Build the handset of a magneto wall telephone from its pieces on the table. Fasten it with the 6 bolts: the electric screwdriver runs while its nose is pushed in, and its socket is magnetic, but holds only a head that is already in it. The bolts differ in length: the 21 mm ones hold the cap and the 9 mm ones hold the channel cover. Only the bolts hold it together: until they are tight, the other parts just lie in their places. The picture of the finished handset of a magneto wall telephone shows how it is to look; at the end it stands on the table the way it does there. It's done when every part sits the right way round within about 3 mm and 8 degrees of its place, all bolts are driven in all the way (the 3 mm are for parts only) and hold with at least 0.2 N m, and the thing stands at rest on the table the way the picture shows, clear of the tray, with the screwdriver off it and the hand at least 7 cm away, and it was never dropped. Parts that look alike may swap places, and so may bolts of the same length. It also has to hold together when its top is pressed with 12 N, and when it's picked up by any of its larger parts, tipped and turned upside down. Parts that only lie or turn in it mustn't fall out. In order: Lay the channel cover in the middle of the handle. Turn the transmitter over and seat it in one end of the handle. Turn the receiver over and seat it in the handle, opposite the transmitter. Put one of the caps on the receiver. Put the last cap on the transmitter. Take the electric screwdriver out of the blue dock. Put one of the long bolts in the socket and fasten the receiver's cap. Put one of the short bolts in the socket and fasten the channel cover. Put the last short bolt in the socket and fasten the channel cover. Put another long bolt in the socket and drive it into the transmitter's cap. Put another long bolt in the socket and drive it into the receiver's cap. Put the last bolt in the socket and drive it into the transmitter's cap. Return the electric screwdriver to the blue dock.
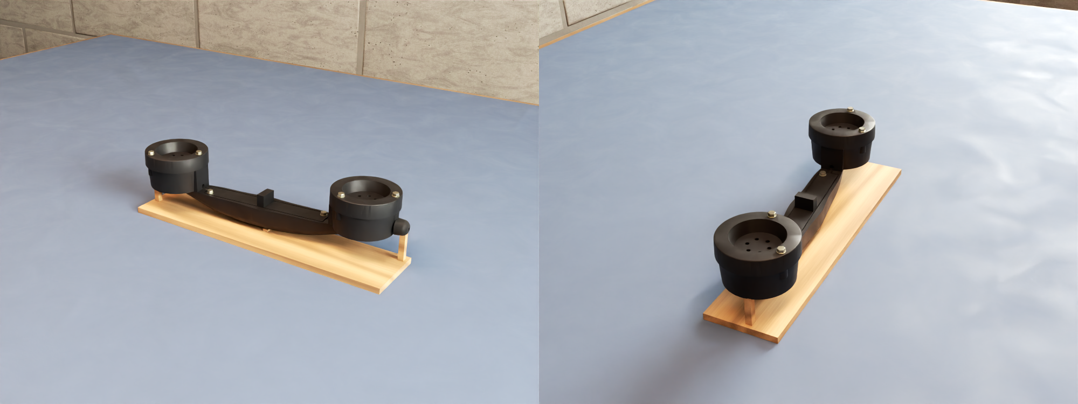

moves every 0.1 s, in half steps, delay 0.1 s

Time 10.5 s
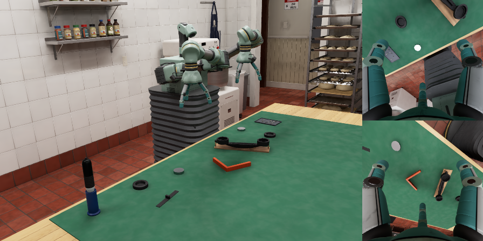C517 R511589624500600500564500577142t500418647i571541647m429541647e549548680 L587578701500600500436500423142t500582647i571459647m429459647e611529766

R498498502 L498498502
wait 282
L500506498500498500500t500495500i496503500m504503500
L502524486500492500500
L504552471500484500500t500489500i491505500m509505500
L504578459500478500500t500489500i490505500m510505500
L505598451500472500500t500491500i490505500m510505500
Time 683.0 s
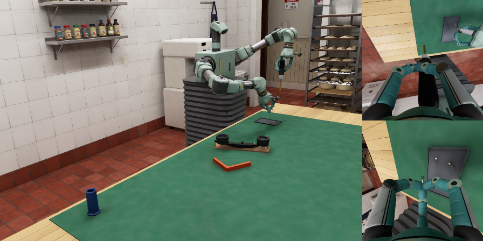C517 R640643761543582538420554474000t500492632i507504632m494504631e553588708 L673586799487599493475490404029t500491637i495483643m459503643e680532875

R499472492480434432500 L464472420495494509500
R501472492478438428500 L464468418495494509500
R501472490475442427500 L462474419495494511500
R502472488473444425500 L458482419495494511500
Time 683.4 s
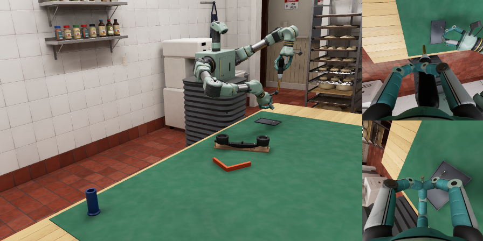C517 R640638760556567549462573444000t500492632i507504632m494504631e543592707 L667582785483598491480487403029t500491637i495483643m459503643e678530863

R502472488471448423500 L459496425497494508500
R504474487468452422500 L461504429497494508500
R505474489466458420500 L467508438497494507500
R507474491466462420500 L470508446497496507500
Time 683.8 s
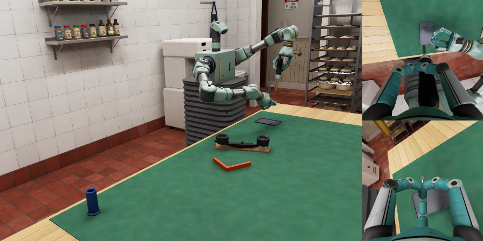C517 R641633758565549558513568428000t500492632i507504632m494504631e535598708 L660582772478597489484485403029t500491637i495483643m459503643e674531850

R505478495473474437500 L476506457497496505500
L479504467497498505500
R501492504494494485500 L487500480
R501496504
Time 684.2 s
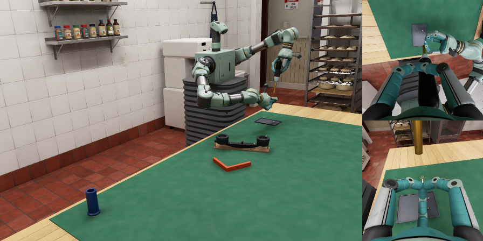C517 R642630757571535562543548423000t500492632i507504632m494504631e531607711 L656583764475596487486483402029t500491637i495483643m459503643e672534843

hold
hold
hold
hold
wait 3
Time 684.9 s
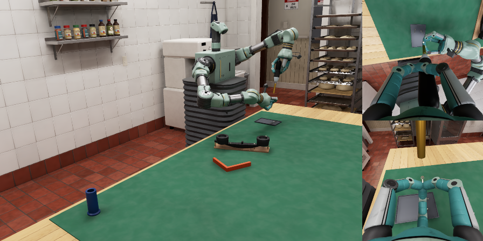C517 R642630757570534562544547424000t500492632i507504632m494504631e531607711 L656584763475596486486483403029t500491637i495483643m459503643e672534841

hold
hold
hold
hold
hold
hold
hold
hold
hold
L499496504
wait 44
L503508506499500504500
L507522505497500507500
L509534507495500509500
L509538505493500509500
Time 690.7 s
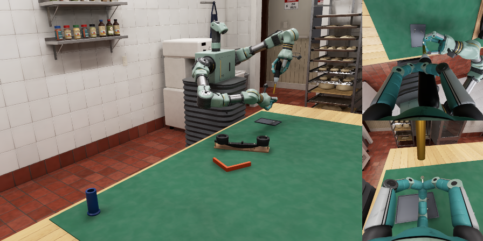C517 R642630757570534562544547424000t500492632i507504632m494504631e531607711 L656585763474595486486482403029t500491637i495483643m459503643e673536842

L503534504495500507500
L496528501
hold
L496504501
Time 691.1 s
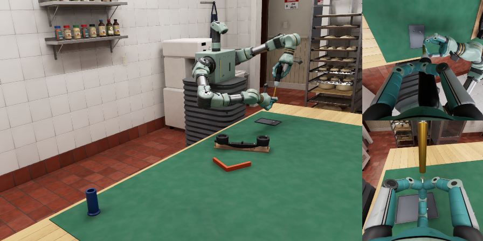C517 R643630757570534562544547424000t500492632i507504632m494504631e531607711 L657592763470594483487479403029t500491637i495483643m459503643e676541843

R499496504 L498498502
hold
hold
hold
hold
